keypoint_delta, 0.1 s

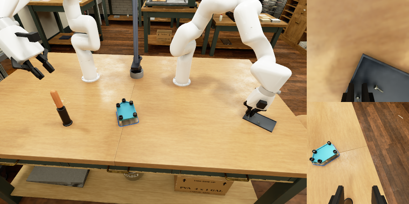R -398 306 544, 54 82 -18, -33 0 -95, 40. L 537 633 675, -10 99 9, 94 12 -33, 11. Camera 1427, 0 64 77, 100 -1 0

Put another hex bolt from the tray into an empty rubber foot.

L500502501
